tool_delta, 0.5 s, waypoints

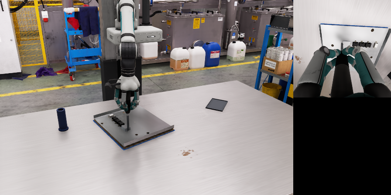R -84 506 1045, -3 100 -2, 28 3 96, 21, tips 0 -20 146, 17 -10 146, 13 12 145, -7 16 145, -18 -1 145. Base. Camera 650, 0 40 91, 100 0 0

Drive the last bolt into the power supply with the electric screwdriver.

R502500506500500500501t501531477i459519460m473469465r519464464l543505460 B500499500
